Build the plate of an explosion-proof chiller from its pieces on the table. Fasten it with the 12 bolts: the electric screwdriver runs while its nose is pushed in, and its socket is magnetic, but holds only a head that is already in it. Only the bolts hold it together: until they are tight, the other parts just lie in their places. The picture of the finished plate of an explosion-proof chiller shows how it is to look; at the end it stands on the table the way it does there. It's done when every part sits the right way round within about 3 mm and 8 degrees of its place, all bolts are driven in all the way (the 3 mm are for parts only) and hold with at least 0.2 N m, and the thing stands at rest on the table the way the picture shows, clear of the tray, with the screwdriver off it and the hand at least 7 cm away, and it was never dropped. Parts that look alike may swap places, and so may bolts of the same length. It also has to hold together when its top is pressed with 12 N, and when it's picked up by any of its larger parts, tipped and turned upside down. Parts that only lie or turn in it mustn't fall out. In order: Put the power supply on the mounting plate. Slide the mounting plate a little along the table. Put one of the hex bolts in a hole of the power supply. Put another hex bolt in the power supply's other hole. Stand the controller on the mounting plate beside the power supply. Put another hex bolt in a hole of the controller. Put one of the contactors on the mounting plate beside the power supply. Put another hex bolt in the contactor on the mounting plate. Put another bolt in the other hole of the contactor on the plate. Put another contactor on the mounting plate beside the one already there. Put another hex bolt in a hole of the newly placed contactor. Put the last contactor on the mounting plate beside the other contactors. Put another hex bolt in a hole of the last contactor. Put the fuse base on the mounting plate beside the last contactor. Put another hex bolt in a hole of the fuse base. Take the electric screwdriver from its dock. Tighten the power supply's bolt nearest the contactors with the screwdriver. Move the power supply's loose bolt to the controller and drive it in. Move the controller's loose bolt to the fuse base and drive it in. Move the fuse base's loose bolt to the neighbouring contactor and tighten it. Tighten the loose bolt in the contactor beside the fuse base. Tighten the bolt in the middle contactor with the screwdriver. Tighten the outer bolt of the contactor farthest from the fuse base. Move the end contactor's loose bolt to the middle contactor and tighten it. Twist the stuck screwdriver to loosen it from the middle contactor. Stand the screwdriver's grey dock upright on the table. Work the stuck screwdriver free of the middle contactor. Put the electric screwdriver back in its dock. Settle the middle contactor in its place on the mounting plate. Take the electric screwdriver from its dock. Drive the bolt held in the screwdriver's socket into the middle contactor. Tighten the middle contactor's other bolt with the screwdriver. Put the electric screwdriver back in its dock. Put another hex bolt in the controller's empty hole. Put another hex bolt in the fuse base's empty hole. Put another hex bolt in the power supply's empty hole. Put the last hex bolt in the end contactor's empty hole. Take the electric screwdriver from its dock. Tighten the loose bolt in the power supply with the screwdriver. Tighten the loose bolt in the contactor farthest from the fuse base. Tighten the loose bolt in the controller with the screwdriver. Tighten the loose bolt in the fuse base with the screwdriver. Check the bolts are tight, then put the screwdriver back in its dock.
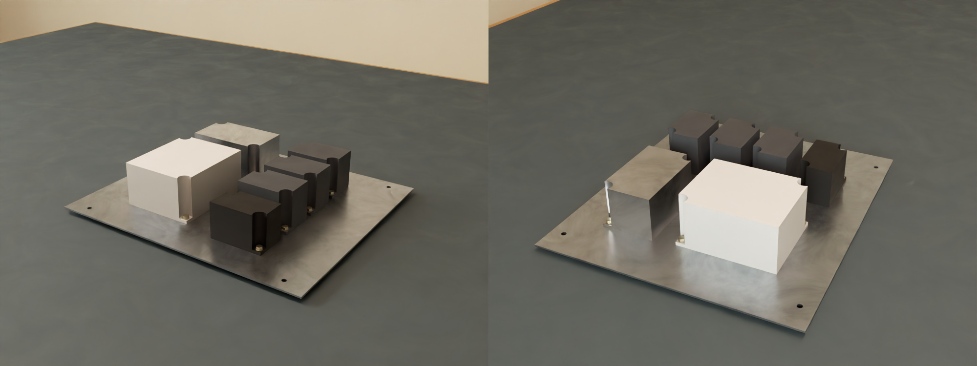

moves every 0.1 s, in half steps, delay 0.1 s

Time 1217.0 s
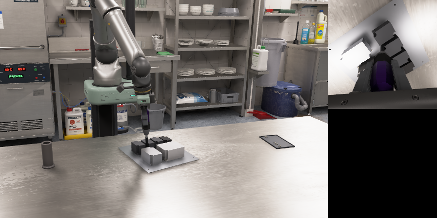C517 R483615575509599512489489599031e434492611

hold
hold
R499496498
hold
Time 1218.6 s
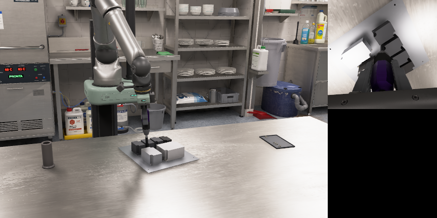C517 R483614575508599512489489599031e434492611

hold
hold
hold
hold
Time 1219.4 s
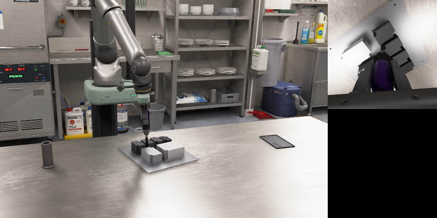C517 R484614575509599512489489599031e434491611

hold
hold
hold
hold
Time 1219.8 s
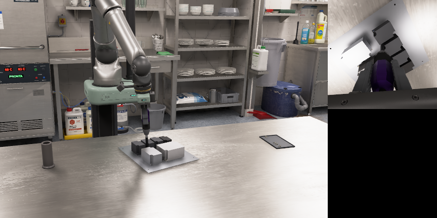C517 R483614575509599512489489599031e434491611

R499496498
R499494498
hold
hold
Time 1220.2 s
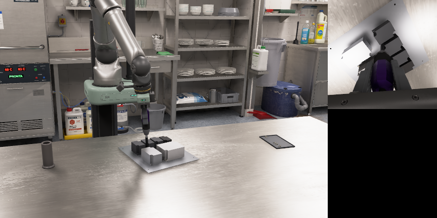C517 R483614575509599512489489599030e434491611

hold
hold
hold
hold
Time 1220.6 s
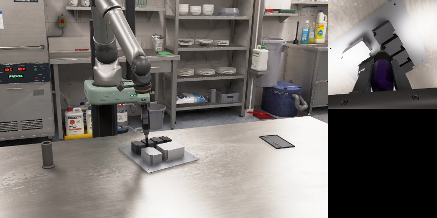C517 R484614575509599511489490599030e434491611

hold
hold
hold
hold
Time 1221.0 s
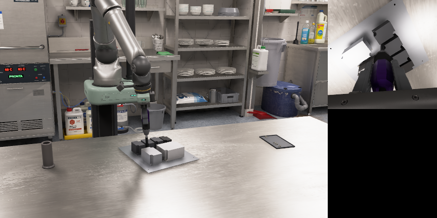C517 R483614575509599512489489599030e434491611

hold
R499494498
hold
R500494500
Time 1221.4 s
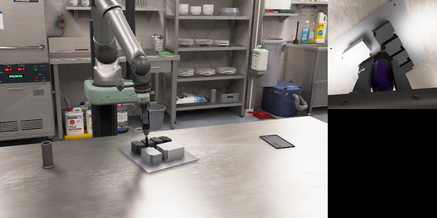C517 R483613575509599512489489599030e434491611

hold
hold
R499494498
hold
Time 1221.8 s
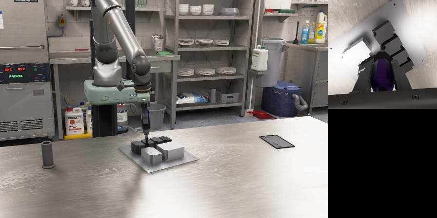C517 R484613575509599511489489599031e434491612

hold
hold
hold
hold
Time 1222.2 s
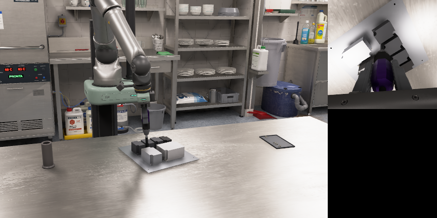C517 R484613575509599512489489599031e434491612

hold
hold
hold
R498498501
